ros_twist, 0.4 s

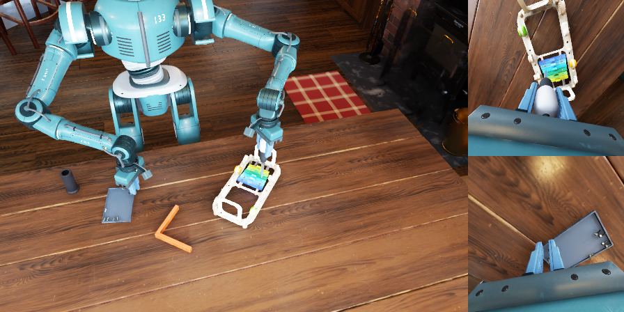R 430 -124 39, -1 -1 -100, 81 -58 0, 12. L 501 323 197, 1 1 -100, -95 -30 -1, 34. Base. Camera 1309 -23 1074, -66 20 -72, 26 96 2

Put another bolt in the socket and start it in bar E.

right_twist: {linear: {x: 0.000, y: -0.005, z: -0.017}, angular: {x: 0.02, y: -0.01, z: 0.16}}
right_gripper: {position: 0.012}
left_twist: {linear: {x: 0.000, y: 0.000, z: 0.000}, angular: {x: 0.00, y: 0.00, z: 0.00}}
left_gripper: {position: 0.000}
cmd_vel: {linear: {x: 0.000, y: 0.000}, angular: {z: 0.000}}
